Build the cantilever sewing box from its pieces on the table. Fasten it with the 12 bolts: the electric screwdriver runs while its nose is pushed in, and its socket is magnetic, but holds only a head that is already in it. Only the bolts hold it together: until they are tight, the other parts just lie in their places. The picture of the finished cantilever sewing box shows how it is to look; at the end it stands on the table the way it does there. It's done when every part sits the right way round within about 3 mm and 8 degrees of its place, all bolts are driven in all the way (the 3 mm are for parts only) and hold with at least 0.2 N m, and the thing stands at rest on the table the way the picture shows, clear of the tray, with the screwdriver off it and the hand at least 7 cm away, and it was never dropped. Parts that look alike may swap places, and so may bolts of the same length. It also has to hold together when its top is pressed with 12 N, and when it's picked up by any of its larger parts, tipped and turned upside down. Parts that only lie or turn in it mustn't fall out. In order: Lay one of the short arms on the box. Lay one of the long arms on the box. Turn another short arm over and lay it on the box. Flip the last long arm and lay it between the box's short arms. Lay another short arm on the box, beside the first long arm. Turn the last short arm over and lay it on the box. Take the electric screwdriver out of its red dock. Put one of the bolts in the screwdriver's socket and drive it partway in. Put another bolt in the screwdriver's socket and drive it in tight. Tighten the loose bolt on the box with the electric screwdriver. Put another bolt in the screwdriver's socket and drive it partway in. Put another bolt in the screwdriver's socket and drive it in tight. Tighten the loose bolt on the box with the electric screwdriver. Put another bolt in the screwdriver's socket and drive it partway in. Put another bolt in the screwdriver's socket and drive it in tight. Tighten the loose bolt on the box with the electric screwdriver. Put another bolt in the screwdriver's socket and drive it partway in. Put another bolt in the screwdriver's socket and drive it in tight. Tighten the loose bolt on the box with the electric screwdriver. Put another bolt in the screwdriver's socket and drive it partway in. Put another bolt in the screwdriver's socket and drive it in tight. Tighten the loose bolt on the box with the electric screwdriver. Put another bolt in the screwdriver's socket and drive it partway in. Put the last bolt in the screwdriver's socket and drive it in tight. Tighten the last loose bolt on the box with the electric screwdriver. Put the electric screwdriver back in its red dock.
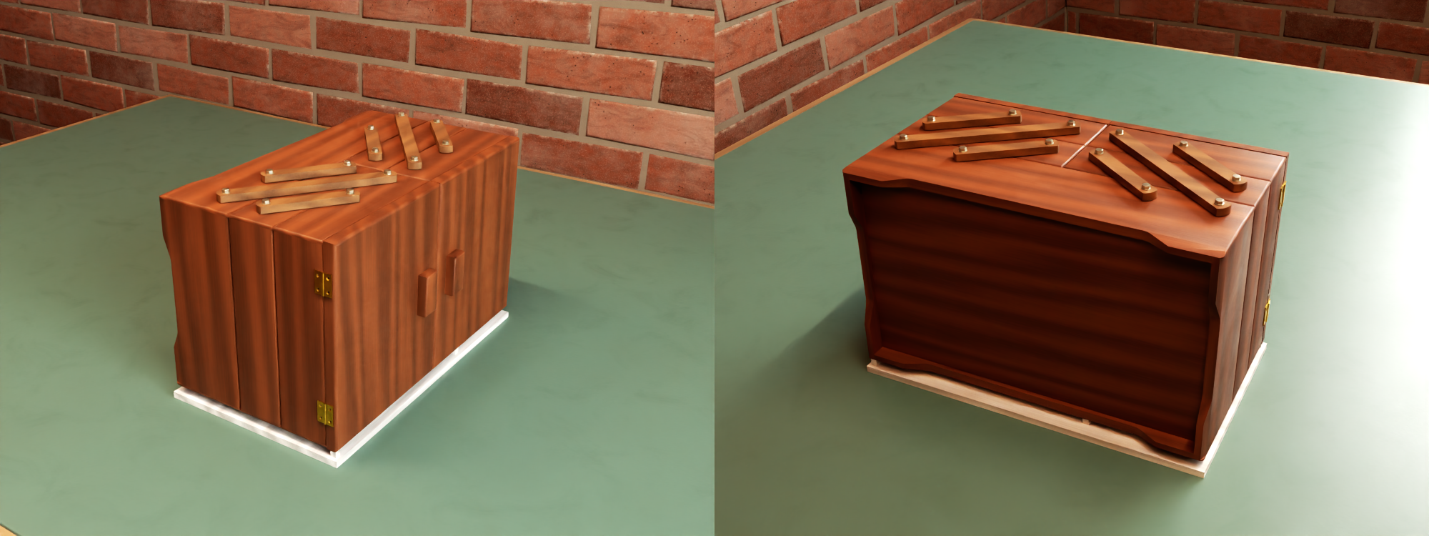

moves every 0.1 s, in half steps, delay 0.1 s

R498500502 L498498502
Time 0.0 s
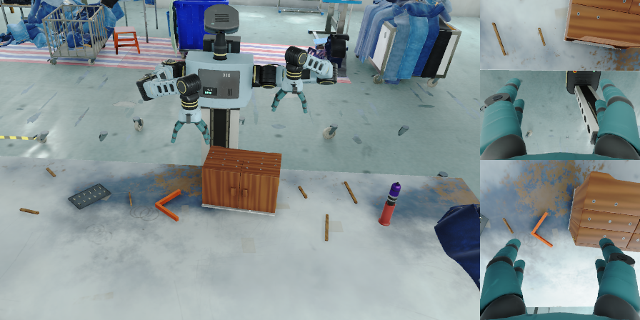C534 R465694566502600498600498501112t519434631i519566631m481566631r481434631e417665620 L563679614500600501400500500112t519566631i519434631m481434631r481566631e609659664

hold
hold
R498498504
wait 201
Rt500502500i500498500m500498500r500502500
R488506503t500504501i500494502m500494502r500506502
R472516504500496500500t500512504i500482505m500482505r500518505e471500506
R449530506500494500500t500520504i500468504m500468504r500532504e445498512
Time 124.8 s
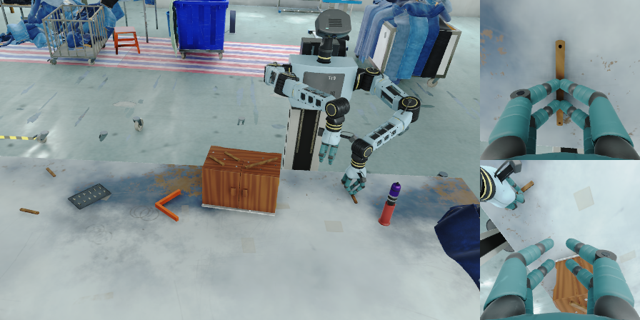C534 R599709564497600499461498408016t519484631i519516631m481516631r481483631e560660630 L641766589500600501401500489000t518506629i519494629m481494629r481506629e698684632

L500482502t500489494i500519490m500519489r500482490
L498476502t500488494i500520489m500520488r500481489
L498470502t500487493i500521488m500521487r500480488
L500468500t500486493i500522487m500522487r500478487
L500476502t500485492i500523486m500523486r500477486
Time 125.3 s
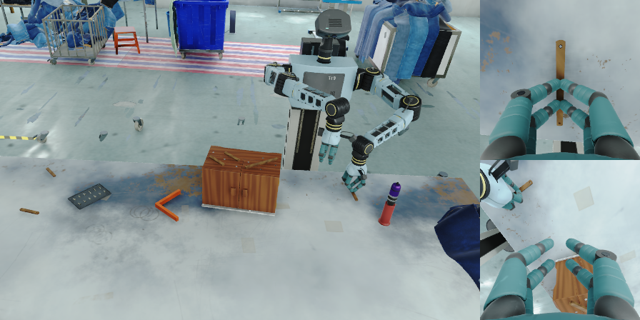C534 R599709564497600499461498408016t519484631i519516631m481516631r481483631e560660630 L641761589500600501401500489000t518506629i519494629m481494629r481506629e699682632

L500486502t500485491i500524485m500524484r500476485
Lt500484491i500525484m500525484r500475484
Lt500483490i500526483m500526482r500474483
Li500527482m500527482r500474482
Lt500482489i500527481m500528480r500473481
Lt500481488i500528480m500529479r500472480
Lt500480488i500529479m500530478r500471479
Lt500480487i500530478m500531477r500470478
Lt500479487i500531477m500532476r500469477
Lt500478486i500532476m500533475r500468476
Li500533475m500533474r500467475
R498492504 L498496504500500506500t500477485i500533474m500534473r500467474
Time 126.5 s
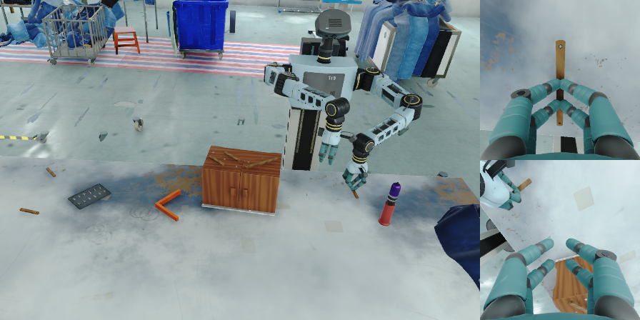C534 R599709564497600499461498408016t519484631i519516631m481516631r481483631e560660630 L641759589500600501401500489000t518506629i519494629m481494629r481506629e700681632

R498480506 L497494508501500514500
R498468506 L497492512500500520500
R497460508500502498500 L499492514500502522500
R499452510500504494500 L497492514500502524500
R501444514499508490500 L497492516500502524500
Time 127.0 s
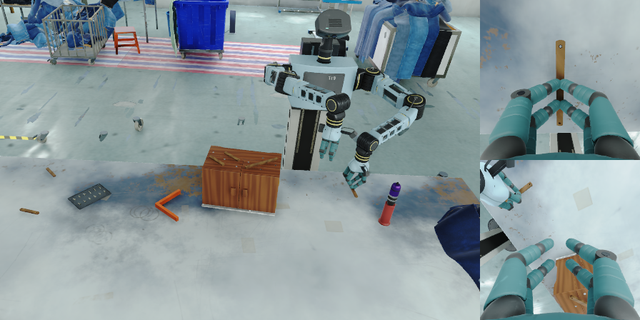C534 R599703564499600499460499408016t519484631i519516631m481516631r481483631e560658630 L640758591487599501401487490000t518506629i519494629m481494629r481506629e705682636

R500448522501514482500 L497492514500502524500e530502520
R499458532502520472500 L497490514500502524500
R500472544505526462500 L497490514500502522500
R500484550505530456500 L497490514500502522500
R502492556508534450500 L497490514500500522500
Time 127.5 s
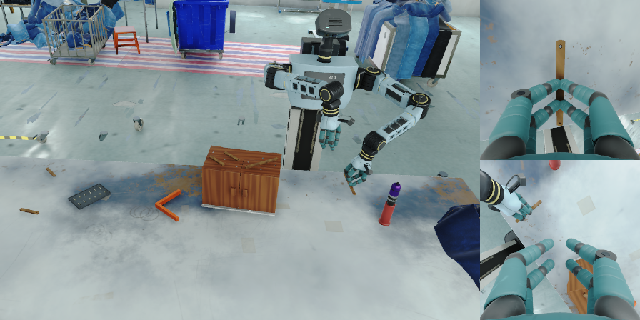C534 R601694570518598499448509415016t519484631i519516631m481517631r481483631e544654632 L639756594471596502405471491000t518506629i519494629m481494629r481506629e712683640

R505498559512536447500 L497490514500500524500
R505498561516536445500 L497490516500502524500
R503498558518534445500 L499492516500502524500
R503500558522532446500 L499492514500502524500
R503502558524530446500e414546541 L497494514500502524500
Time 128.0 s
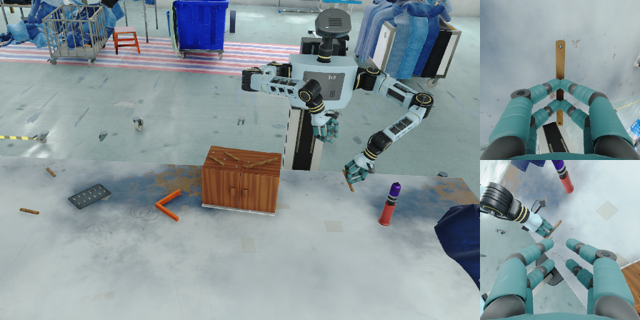C534 R603693582553585499437539433017t519484631i519516631m481517631r481483631e520661638 L638754596455589502411455492000t518506629i519494629m481494629r481506629e718685646

R505502559526528446500 L497494514500502524500
R505502559528526446500 L497492514500502524500
R505504559530524446500 L499492514500502524500
R506504557530524446500 L499492512500500524500
R505508559532522446500 L499492512500500524500
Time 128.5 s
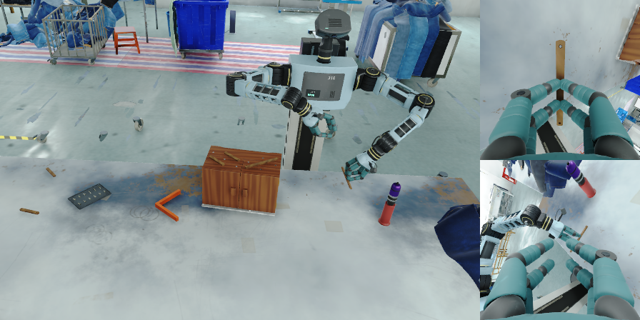C534 R605693593581559500447572455017t519484631i519516631m481517631r481483631e504671648 L638753599440580503420440493000t518506629i519494629m481494629r481506629e722688651

R505510559534518447500 L499494512498500524500
R506518557534514447500 L497494514498502524500
R506524553534512449500 L497492514498502524500
R506534549532510452500 L497492514500502524500
R504542546532508454500 L497492514500500524500
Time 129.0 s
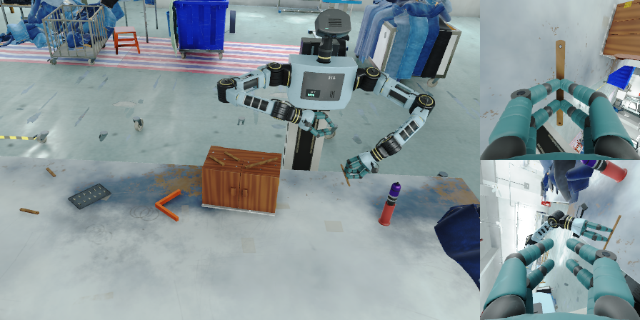C534 R606696604597525500475595481017t519484631i519516631m481517631r481483631e496684658 L637751601427569503431427495000t518506629i519494629m481494629r481506629e725691655

R505554541527504462500 L497492514500500524500
R503562532520502470500 L497492514498500524500
R502570522514500479500e509550517 L499492514498502522500
R503572518511500485500 L499494514498502522500
R503574514507500491500 L497494514500502524500
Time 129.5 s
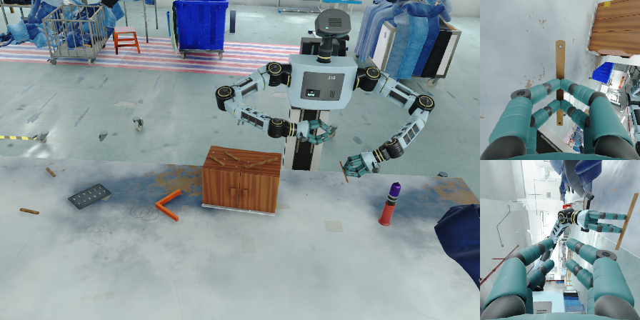C534 R607708610600504500496600495017t519484631i519516631m481517631r481483631e496696664 L636749604417556503444417496000t518506629i519494629m481494629r481506629e727693659

R501576510504500494500 L497494514500500524500
R502576506 L497494514500500524500
R500574504 L497494514498500524500
R500574504 L497494514498500524500
R500574504 L497494514498500524500
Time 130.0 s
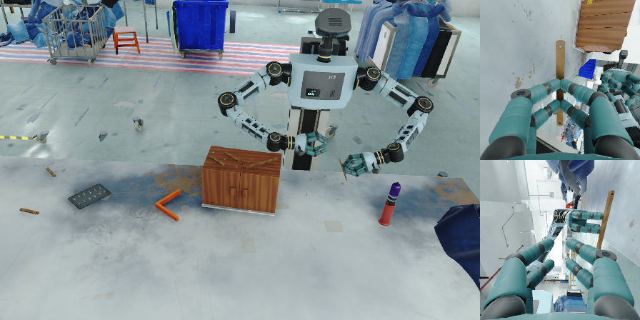C534 R607724611600502500498600497017t519484631i519516631m481517631r481483631e499704665 L635748607409540503459409496000t518506629i519494629m481494629r481506629e727697663

R506572502 L497494514498500524500
R512570501 L495494514498502524500
R520562502e527530488 L495494514498502524500
R526554502 L497492512498500524500
R534542503 L497492514500500524500
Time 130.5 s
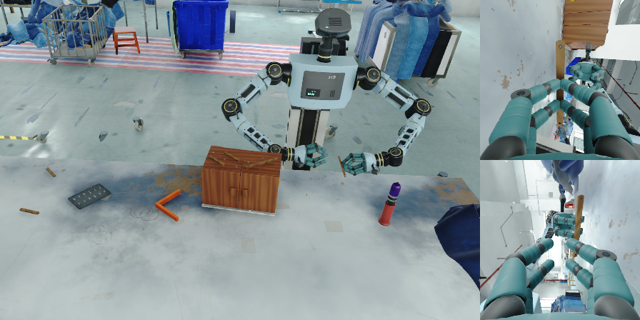C534 R610739611600502500498600497017t519484631i519516631m481517631r481483631e504711664 L634746609403524503476403497000t518506629i519494629m481494629r481506629e727702666

R542530503 L497492514500500524500
R544516501 L495494514498500524500
R542510501 L495494514498500524500
R536504501 L495494514498500524500
R530502500 L495492514498500522500e492516501
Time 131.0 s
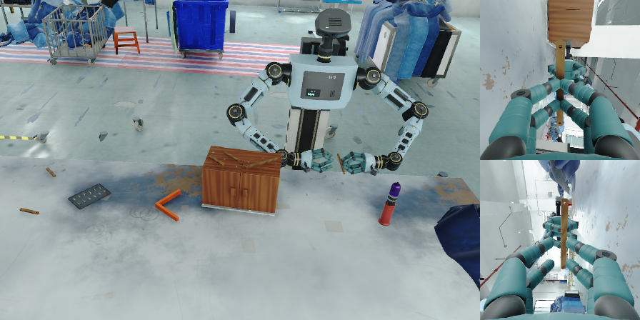C534 R619743611600502500498600497017t519484631i519516631m481517631r481483631e510716661 L633744611400507503493400498000t518506629i519494629m481494629r481506629e725706668

R520500500 L497494512499500518500
hold
hold
hold
hold
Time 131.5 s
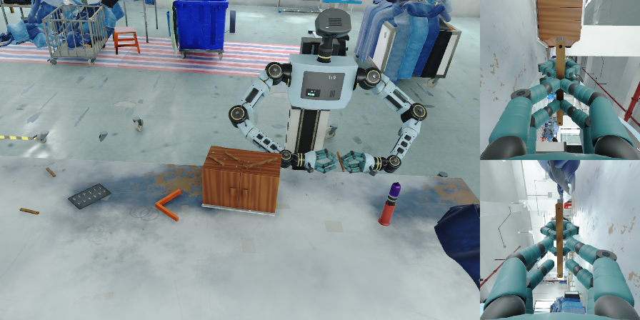C534 R622743611600502500498600497017t519484631i519516631m481517631r481483631e512717660 L633743613400499503501400499000t518506629i519494629m481494629r481506629e725708668

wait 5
R508498505
R519498508
R525498508
R524498506
R520498504
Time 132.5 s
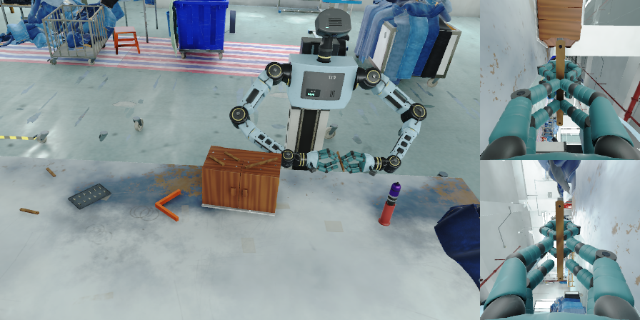C534 R625743612600502500498600497017t519484631i519516631m481517631r481483631e514717659 L633743613400499503501400499000t518506629i519494629m481494629r481506629e725708668

R518498503
R512500501
hold
hold
hold
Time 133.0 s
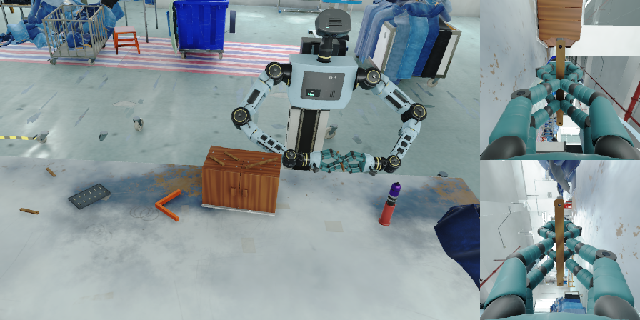C534 R628743612600502500498600497017t519484631i519516631m481517631r481483631e515718659 L633743613400499503501400499000t518506629i519494629m481494629r481506629e725708668

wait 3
Rt500505500i500495500m500495500r500505500
hold
Rt500505500i500495500m500495500r500505500
Rt500506500i500495500m500495500r500505500
Rt500501500i500499500m500499500r500501500
Rt500506497i500491496m500491496r500509496
hold
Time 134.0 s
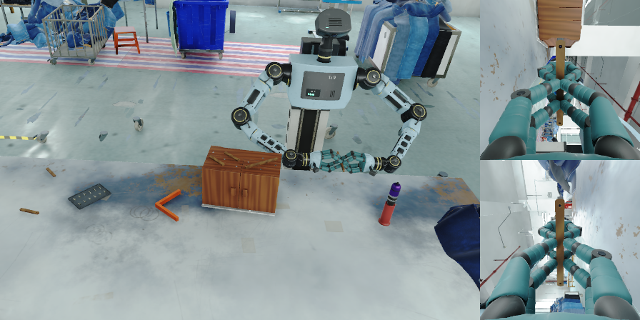C534 R627743612600502500498600497006t519489632i519512631m481512631r481489631e515718659 L633743613400499503501400499000t518506629i519494629m481494629r481506629e725708668

Rt500507497i500490496m500489496r500510496
hold
Rt500505499i500494498m500493498r500507498
Ri500493497m500492497r500508497
Rt500506498i500492497m500491496r500509496
Rt500506497i500490495m500490495r500510495
Rt500507497i500489495m500489495r500511495
Rt500507496i500488494m500488494r500513494
Rt500508496i500487493m500486493r500514493
Rt500509495i500485492m500485492r500515492
Rt500510495i500484492m500484491r500516491
Rt500511495i500483491m500483491r500517491 Lt500480487i500530477m500531477r500470477
Rt500511494i500482490m500482490r500518490 Lt500491495i500516490m500517490r500484490
Rt500512494i500481490m500481489r500519489 Lt500505501i500497500m500497500r500503500
Rt500513493i500480488m500480488r500520488 Lt500510502i500489502m500489502r500510502
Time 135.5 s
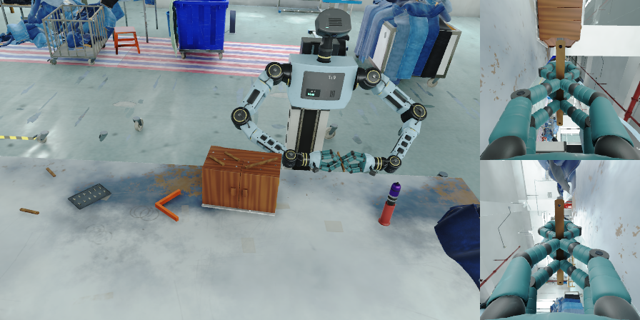C534 R627743612600502500498600497000t519494630i519506629m481506630r481494630e515718659 L634743613400499503501400499000t518507629i519494629m481494629r481506629e725707668

Rt500514493i500479488m500478487r500522487 Lt500510502r500510502
Rt500514492i500478486m500477486r500523486 Lt500508502m500490502r500509502
Rt500515491i500477485m500476485r500524485 Lt500503501m500495501r500504501
Rt500516491i500476485m500475484r500525484 Lt500501500m500498500
Rt500517491i500475484
Rt500517490i500474483m500473482r500527482 L504498500
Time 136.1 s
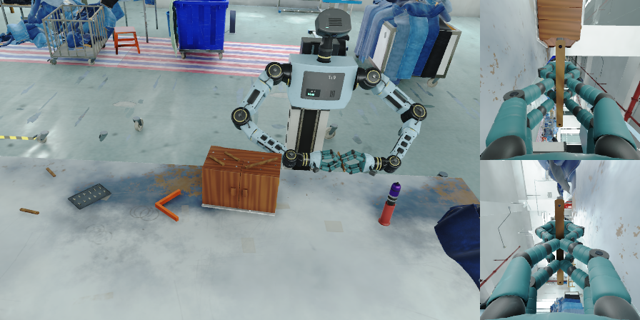C534 R628743612600502500498600497000t519494629i519506629m481506630r481494630e515718659 L633743613400499503501400499017t518517631i519484631m481483631r481516631e725708668

Rt500518490i500473482 L510498501
Rt500519489i500472481m500472480r500528480 L520498502
Rt500519488i500471480m500471479r500529479 L532500501
Rt500520488i500470479m500470479r500530479 L546498500
Rt500521487i500469478m500469477r500531477 L544498500
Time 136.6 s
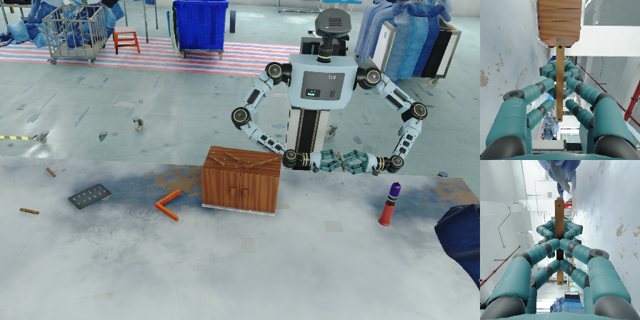C534 R628743612600502500498600497000t519494629i519506629m481506630r481494630e515718659 L638743612400499503501400499017t518517631i519484631m481483631r481516631e726706669

Ri500468476m500468476r500532476
Rt500522486m500467475r500533475 L512498501
Rt500523485i500467474m500466474r500534474
Ri500466474m500466473r500534473
Rt500524484i500466473m500465472r500535472
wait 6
R496494502
R486480499496500506500 L502496502500500496500
